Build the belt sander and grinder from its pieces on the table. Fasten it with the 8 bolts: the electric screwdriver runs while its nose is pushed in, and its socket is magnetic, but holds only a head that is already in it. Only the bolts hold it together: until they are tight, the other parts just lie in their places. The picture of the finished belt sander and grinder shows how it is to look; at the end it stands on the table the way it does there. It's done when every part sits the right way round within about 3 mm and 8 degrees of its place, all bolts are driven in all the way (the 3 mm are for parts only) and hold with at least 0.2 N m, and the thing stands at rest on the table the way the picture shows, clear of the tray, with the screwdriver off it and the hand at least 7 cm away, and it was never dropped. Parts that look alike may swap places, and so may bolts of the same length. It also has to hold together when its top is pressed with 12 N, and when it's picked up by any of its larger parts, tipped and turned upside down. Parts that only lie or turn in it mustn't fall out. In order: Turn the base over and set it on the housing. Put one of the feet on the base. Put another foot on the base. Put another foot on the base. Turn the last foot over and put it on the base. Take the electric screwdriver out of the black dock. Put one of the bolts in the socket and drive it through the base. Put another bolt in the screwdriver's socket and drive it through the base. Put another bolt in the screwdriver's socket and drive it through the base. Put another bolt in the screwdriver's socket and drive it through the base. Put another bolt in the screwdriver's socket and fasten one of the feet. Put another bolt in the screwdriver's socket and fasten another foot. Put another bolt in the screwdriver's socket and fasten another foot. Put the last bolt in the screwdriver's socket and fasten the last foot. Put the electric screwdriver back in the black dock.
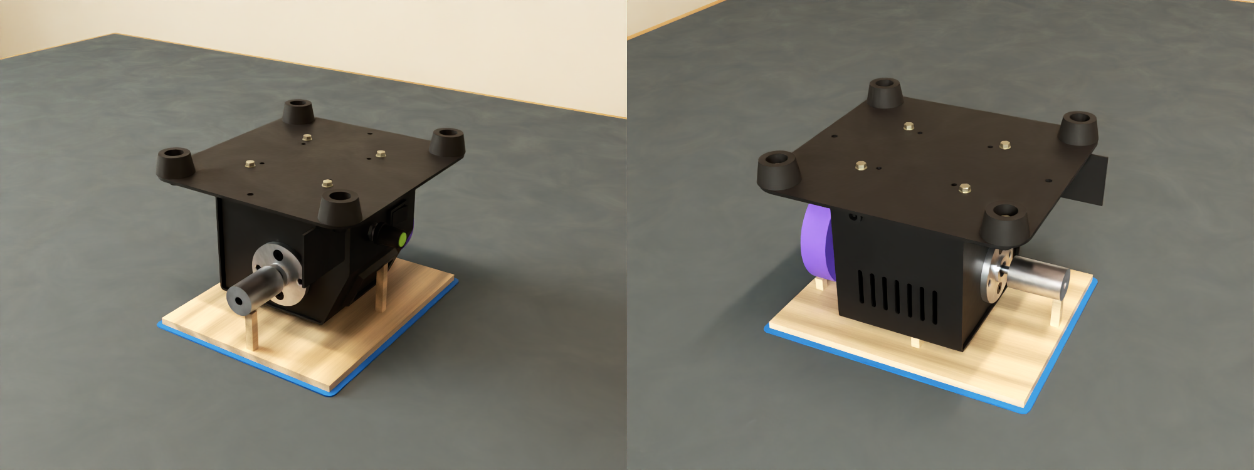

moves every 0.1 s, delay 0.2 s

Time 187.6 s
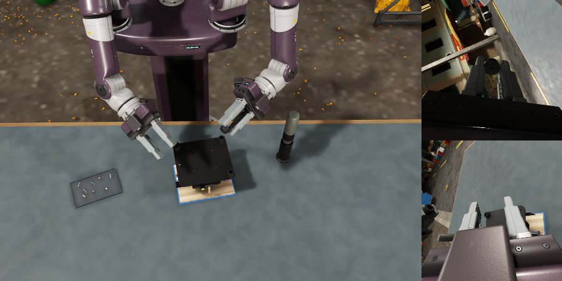C553 R473710408570538439435568467040e427632483 L508695413429520432547585477025e540618474

R494492547516482479500 L456508539511521513500
R491494546517482480500 L460511540512522512500
R489495544517482482500 L465513541513522511500e488524485
R487495540516483486500 L471513539513521509500
R486495536514485489500 L476511535511519507500
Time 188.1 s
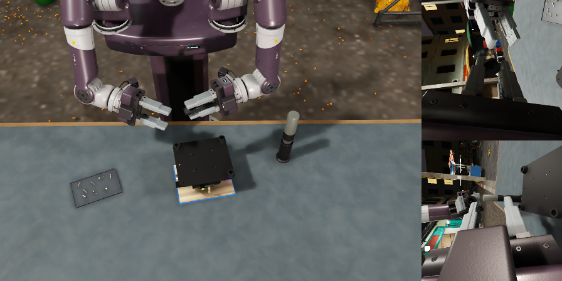C553 R472705431595516473477595477040e418635478 L484698432406509466516597482025e534626467

R487497529511488492500 L483508528509515505500
R490499520508491494500 L489507521507511503500
R495499512505494496500 L494503513504507502500
L498501505
R500500502
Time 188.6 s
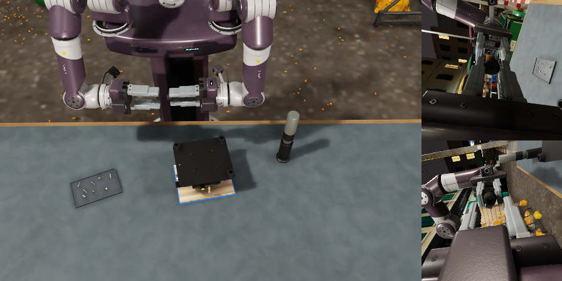C553 R465704448600501498499600498040e411640475 L472704448400501497501600499025e529636461

hold
hold
hold
R500499501
hold
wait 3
